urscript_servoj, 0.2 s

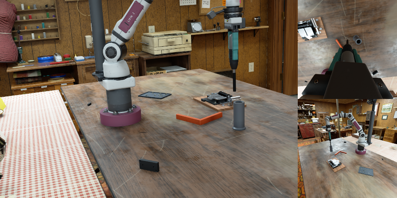R joints 33 31 72 -28 92 -47, 381 -254 256, 0 -1 -100, -24 -97 1, 33. Camera -315 -1402 450, 29 92 -25, 95 -32 -7
servoj([0.5822, 0.5349, 1.2635, -0.4888, 1.6032, -0.8188])
rq_move(151)

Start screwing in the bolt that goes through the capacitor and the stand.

servoj([0.5002, 0.5036, 1.3572, -0.4492, 1.5316, -0.5795])
rq_move(182)
